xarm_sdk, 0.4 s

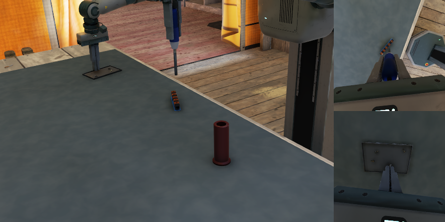R 711 -517 23, 1 -8 -100, 100 10 0, 2. L 595 -11 245, 0 -1 -100, -91 -41 0, 33. Base. Camera 1254 1118 573, -43 -80 -42, -86 50 -6
right.set_servo_cartesian([711.0, -517.3, 22.7, -179.9, 4.9, 95.7])
right.set_gripper_position(11)
left.set_servo_cartesian([595.1, -10.9, 245.2, 179.9, -0.3, -65.9])
left.set_gripper_position(217)
base.move(0.0, 0.0, 0.0)

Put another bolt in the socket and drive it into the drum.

right.set_servo_cartesian([694.5, -464.7, 59.1, -184.6, -3.4, 91.7])
right.set_gripper_position(2)
left.set_servo_cartesian([594.3, -10.5, 246.8, 180.0, -0.4, -65.9])
left.set_gripper_position(151)
